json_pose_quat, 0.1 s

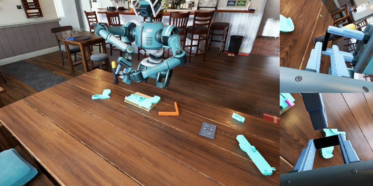R 445 -2 931, 71 0 -71, 66 -38 65, 44. L 463 40 937, -25 -92 -29, -71 -3 70, 19. Base. Camera 1280 825 1443, -69 -52 -51, -59 80 -3
{"right": {"position": [0.445, -0.002, 0.931], "rotation": [0.211, 0.767, 0.515, 0.318], "gripper": 0.044}, "left": {"position": [0.463, 0.040, 0.937], "rotation": [0.580, 0.702, -0.388, 0.143], "gripper": 0.019}, "base": [0.000, 0.000, 0.000]}

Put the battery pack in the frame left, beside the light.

{"right": {"gripper": 0.034}, "left": {"position": [0.460, 0.027, 0.933], "rotation": [0.573, 0.707, -0.385, 0.154]}}
